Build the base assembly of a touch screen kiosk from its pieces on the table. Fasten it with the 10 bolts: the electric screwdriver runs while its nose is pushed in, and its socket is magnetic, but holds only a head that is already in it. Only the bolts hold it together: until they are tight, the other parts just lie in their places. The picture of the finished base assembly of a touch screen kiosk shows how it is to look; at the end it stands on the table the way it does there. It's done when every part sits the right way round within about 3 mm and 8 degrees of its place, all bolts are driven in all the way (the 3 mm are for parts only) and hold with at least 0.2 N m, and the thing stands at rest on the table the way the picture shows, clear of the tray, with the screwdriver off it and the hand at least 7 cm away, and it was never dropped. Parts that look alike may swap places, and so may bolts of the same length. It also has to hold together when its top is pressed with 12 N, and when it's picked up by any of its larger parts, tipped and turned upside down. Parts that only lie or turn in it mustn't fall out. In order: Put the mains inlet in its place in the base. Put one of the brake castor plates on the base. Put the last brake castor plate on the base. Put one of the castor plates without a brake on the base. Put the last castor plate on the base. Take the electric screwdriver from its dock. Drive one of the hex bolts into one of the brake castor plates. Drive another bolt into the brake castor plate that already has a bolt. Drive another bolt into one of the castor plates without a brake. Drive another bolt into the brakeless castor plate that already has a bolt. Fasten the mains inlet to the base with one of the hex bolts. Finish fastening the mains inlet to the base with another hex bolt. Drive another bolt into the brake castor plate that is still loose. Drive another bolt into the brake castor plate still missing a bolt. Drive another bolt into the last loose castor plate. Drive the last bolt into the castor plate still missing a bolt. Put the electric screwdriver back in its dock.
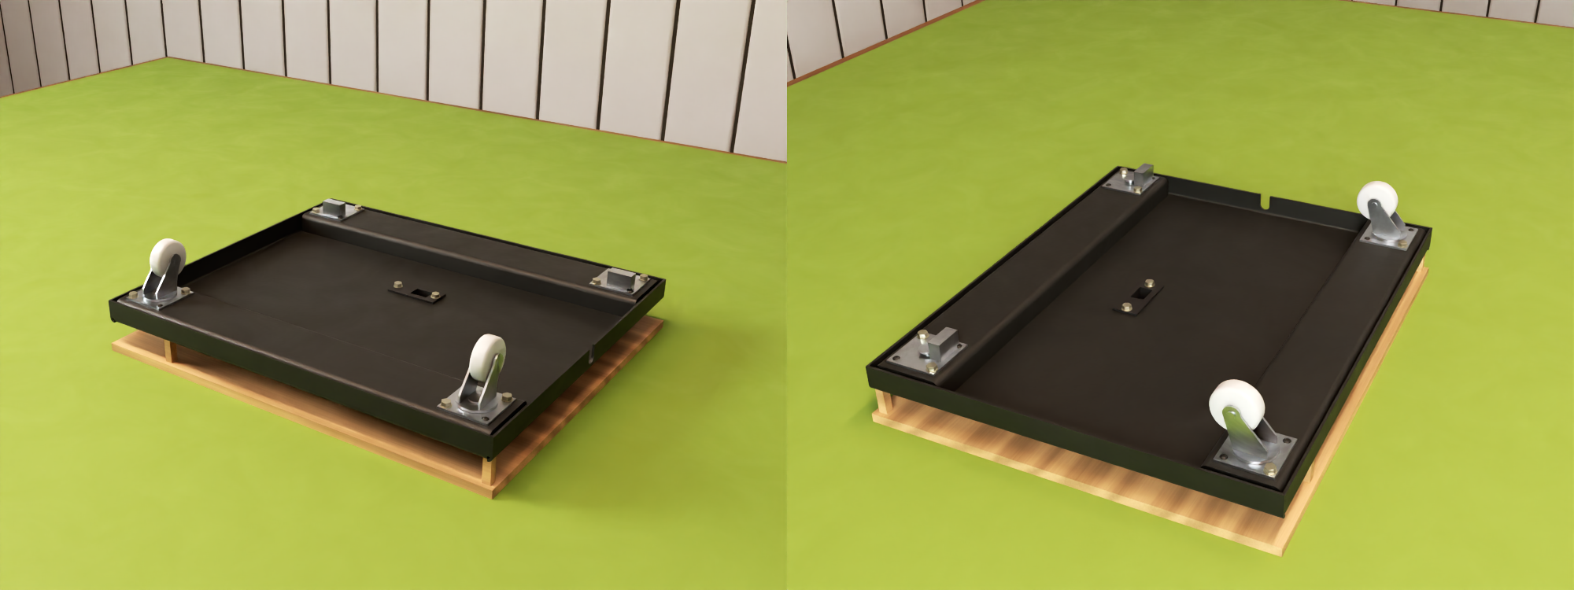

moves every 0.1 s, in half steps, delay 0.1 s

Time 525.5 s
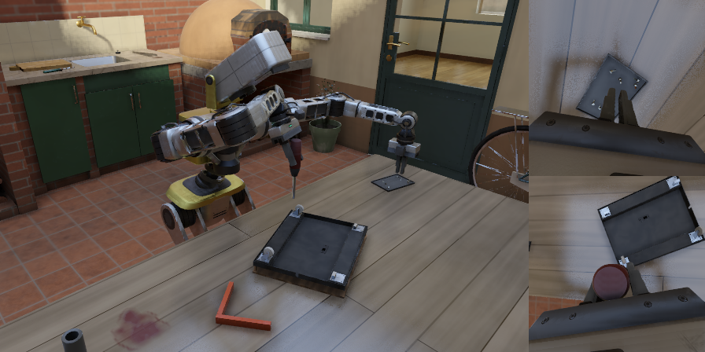C525 R528631553537590477446500416035e484582498 L640676631499600500582501442008e574615660

L509508499500450500500
L506506498500468500500
L503502498501484497500
hold
L498500501500500500500
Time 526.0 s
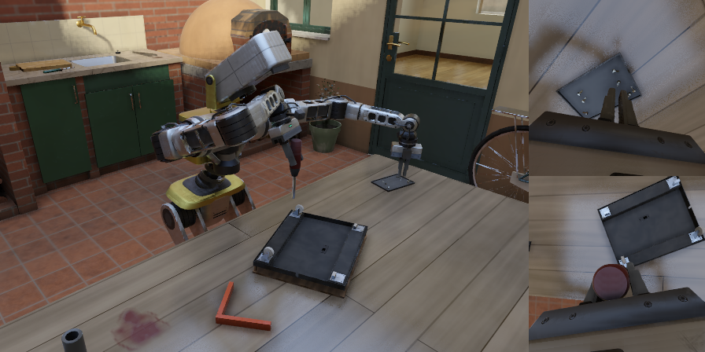C525 R528631553537590477446500416035e484582498 L642678631500600500598500479008e575617658

hold
hold
hold
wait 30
L500504500
L502510499500498500500
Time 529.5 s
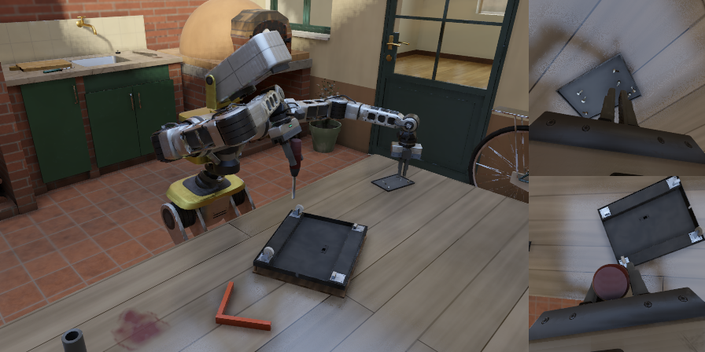C525 R528631553537590477446500416035e484582498 L641679631500600500598500479008e575617658

L502520499500496500500
L500526500500494500500
L500524500500494500500
L500514500
L500508500
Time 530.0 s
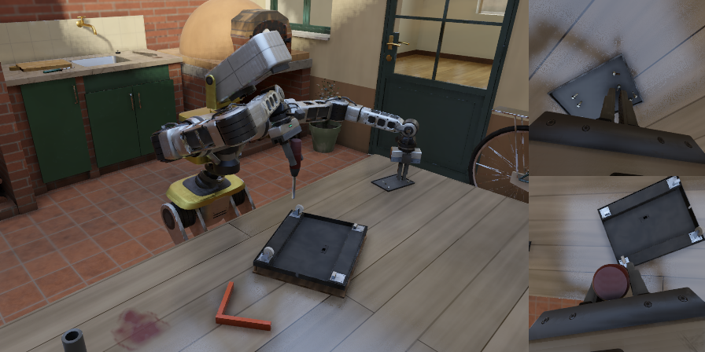C525 R528631553537590477446500416035e484582498 L642684631500600500598500483008e575618657

L500506500
L499506498500500500503
L499502498500500500503
L500500500500500500496
L500500504
